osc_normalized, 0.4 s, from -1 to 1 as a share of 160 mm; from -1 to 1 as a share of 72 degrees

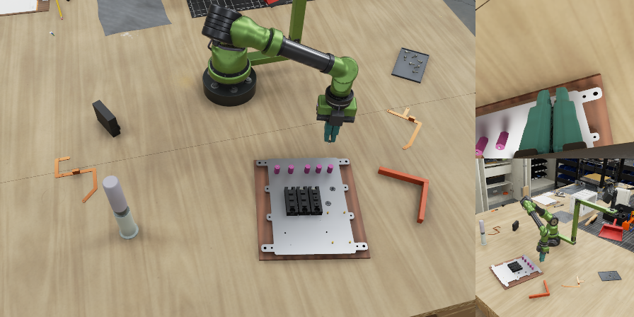R 328 203 82, 8 -3 -100, 33 94 0, 7. Camera 1047 -240 1033, -59 15 -79, 24 97 0

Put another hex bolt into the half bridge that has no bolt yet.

[0.331, -0.488, 0.003, -0.016, -0.061, 0.053, 0.99]
